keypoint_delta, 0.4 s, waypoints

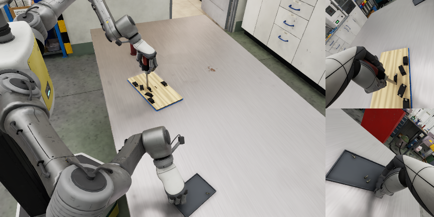R 48 788 408, 3 100 2, 42 1 -91, 0, tips 19 43 122, 20 55 123, 7 48 70, -11 46 62. L -81 667 1026, -2 100 4, -92 -4 38, 19, tips 15 -31 134, 26 -66 135, 8 -66 135, -11 -47 60. Base. Camera 794, 0 67 74, 100 0 0

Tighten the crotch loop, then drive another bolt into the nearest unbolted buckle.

R500502500498499504501499496t500504499i500497499m500500500r500499500 L500506501514500493487499505t500469488i496516494m499511495r500500500 B500500500
